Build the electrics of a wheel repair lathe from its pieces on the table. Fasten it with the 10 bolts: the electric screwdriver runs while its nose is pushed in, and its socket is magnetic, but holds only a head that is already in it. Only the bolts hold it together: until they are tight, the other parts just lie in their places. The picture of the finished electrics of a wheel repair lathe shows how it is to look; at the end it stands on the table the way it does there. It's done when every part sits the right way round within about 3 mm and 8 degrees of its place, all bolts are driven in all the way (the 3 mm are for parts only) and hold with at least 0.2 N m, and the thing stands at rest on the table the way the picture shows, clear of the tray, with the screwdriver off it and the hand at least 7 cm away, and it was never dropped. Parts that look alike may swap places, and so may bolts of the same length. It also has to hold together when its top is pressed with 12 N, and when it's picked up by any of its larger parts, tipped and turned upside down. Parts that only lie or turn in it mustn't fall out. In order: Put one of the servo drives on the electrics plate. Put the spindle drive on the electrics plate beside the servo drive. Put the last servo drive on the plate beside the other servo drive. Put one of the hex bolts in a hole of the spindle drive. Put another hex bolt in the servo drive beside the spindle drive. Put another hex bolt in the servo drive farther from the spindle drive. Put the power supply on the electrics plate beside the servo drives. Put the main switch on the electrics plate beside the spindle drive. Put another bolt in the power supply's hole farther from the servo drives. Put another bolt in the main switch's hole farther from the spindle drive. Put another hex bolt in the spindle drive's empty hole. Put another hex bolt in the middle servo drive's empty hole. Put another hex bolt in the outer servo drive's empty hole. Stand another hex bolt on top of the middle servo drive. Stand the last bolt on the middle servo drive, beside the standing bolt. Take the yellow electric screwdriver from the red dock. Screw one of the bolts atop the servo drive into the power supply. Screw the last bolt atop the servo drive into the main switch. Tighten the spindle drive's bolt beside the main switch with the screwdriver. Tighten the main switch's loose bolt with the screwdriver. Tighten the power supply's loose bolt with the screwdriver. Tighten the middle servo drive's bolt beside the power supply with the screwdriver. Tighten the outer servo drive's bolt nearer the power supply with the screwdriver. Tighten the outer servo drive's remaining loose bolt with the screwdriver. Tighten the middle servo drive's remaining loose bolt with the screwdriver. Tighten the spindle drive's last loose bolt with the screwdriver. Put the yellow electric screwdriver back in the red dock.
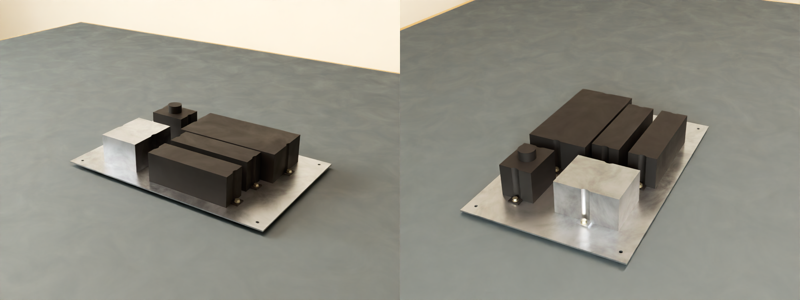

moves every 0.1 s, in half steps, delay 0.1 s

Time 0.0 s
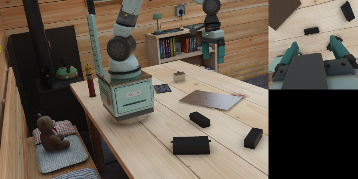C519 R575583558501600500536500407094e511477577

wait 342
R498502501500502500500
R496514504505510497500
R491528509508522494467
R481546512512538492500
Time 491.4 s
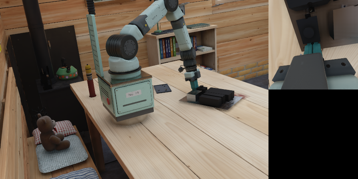C519 R573654651513599489432500426006e536521644

hold
hold
hold
hold
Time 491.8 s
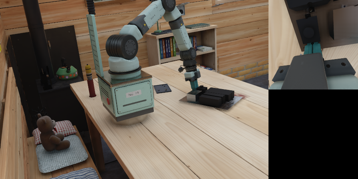C519 R573654651513598489432500426006e534521646

hold
hold
hold
hold
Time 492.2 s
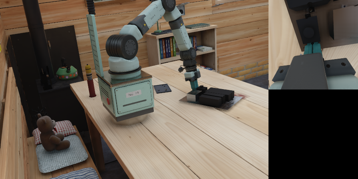C519 R573654651513598489432500426006e534521646

R500500500
hold
R500504500
R500508500
R500500500
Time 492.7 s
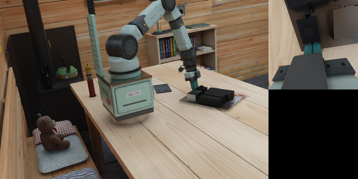C519 R573654651513598488432500426006e534521646

hold
hold
hold
hold
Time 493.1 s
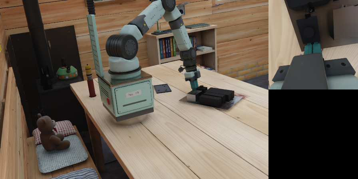C519 R573654651513598489432500426006e534521646

hold
hold
hold
hold
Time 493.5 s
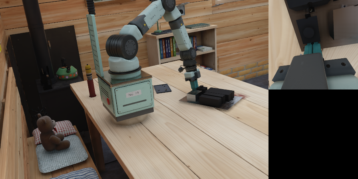C519 R573654651513598488432500426006e534521646

hold
hold
hold
hold
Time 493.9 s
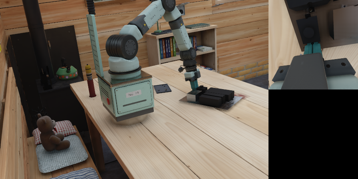C519 R573654651513598488432500426006e534521646

hold
hold
R500500500500500500514
R500500500500500500505
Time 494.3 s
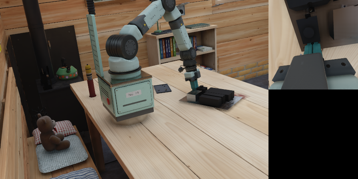C519 R573654651513598488432500426006e534521646

hold
hold
hold
R498494501
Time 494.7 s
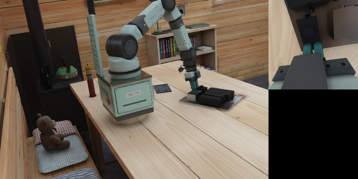C519 R573654651513598488432500426011e534521646

R496488502500500500511
R495478503
R492468506
R491464509
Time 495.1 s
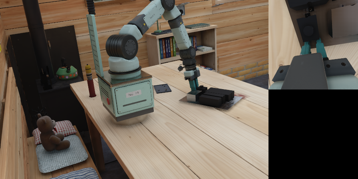C519 R572651652513598489432500426022e533519645

R493464508
R497476504
hold
R500500500
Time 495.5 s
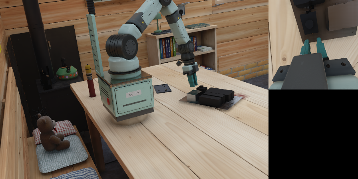C519 R571644653513598489432501426022e529513644

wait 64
R498498501
R494486505
R487474509497498504500
R479478511490494512500
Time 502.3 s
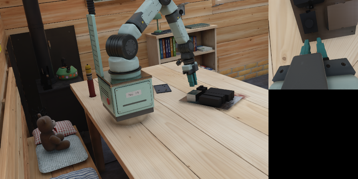C519 R570643654513598488432500426022e528512644

R471492514484490521508
R459498520481484534500
R446500527480480546500
R442500531486476552500
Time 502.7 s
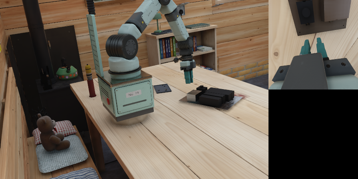C519 R563640657498598479440482422025e529513644

R441502534492474555500
R442502536502474557500
R440504537509476558500
R440506537515476557500
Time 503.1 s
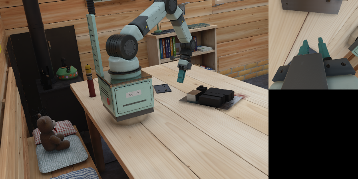C519 R550640665464588469470458415030e537525644

R438506537521476556500
R441504538524478553500
R443506537526478552500
R446506536529480550500
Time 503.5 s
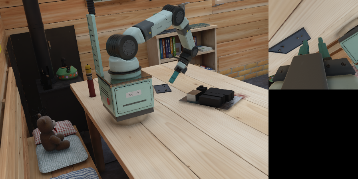C519 R537641673436571471504465406030e545539643

R448506535531482549500
R457508530528484542500
R467510523522488531500
R478516515512494516500
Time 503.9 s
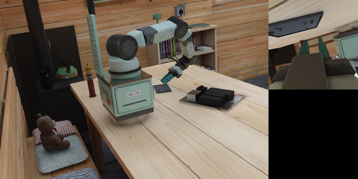C519 R527642680419553474524489404030e548556643

R487522509505498506500
R493516504
hold
hold
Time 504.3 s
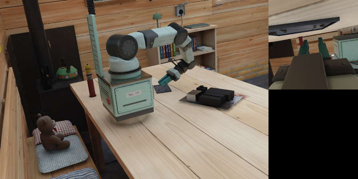C519 R522646683415546474529500404030e548563644

R500500500
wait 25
R500502500500500500482
R497504499
R495508498
R494510496
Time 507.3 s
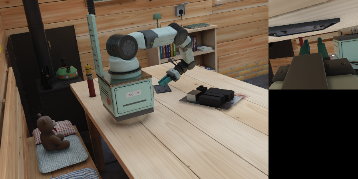C519 R522646683415546475529500404026e548563644

R494510496
R494508496500502500500
R494508496
R496508496
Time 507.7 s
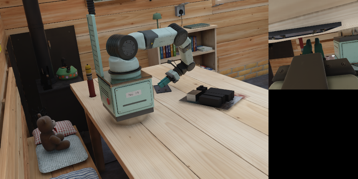C519 R520648682415546475528500404012e548564644

R496508496
R496510496
R494510496500502500500
R494508496
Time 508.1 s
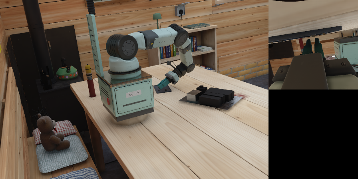C519 R519650681415546475528500404012e548565644

R495508498
R497508499
R500506500
R501506502
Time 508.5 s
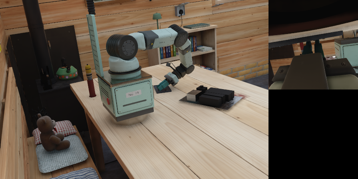C519 R518652681414546476527500404012e548565644

R500506500
R500500500
hold
hold
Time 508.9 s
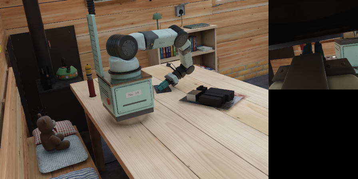C519 R518653681414546476527500404012e548566644

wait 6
R500500500500500500488
hold
hold
hold
hold
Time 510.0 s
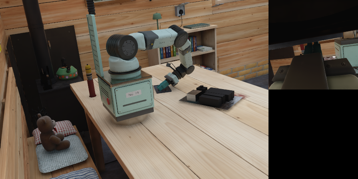C519 R518653681414546476527500404006e548566644

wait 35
R502496499
R505480497502498499500
R512462492508492498500
R523448479516480496500
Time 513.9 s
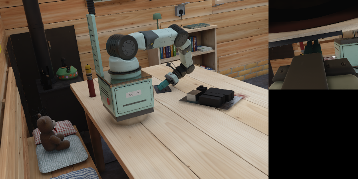C519 R519651681415546476528501404006e548564643

R539440467524470495500
R559438457530462494500
R574448452532460493500
R587466455532460493500
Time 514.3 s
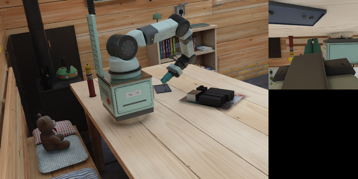C519 R528638674423555468547516413006e550549639

R599482456534458492500
R601496456534458492500
R600502455533458490500
R600504455533458490500
